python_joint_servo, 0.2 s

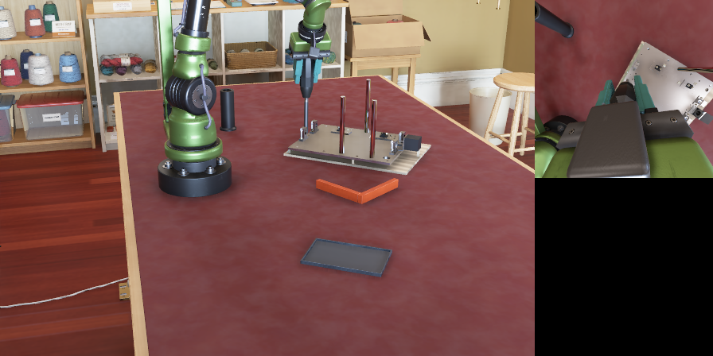R joints -29 6 -10 115 -134 -64 112, 319 197 187, 0 39 -92, 100 -1 0, 37. Camera -162 -1522 617, 20 91 -37, 98 -22 -1
arm.servo_j([-0.498, 0.096, -0.170, 2.012, -2.344, -1.118, 1.946])
arm.gripper.move(0.037)

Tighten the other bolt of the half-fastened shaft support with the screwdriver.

arm.servo_j([-0.499, 0.098, -0.169, 2.019, -2.347, -1.103, 1.937])
arm.gripper.move(0.020)
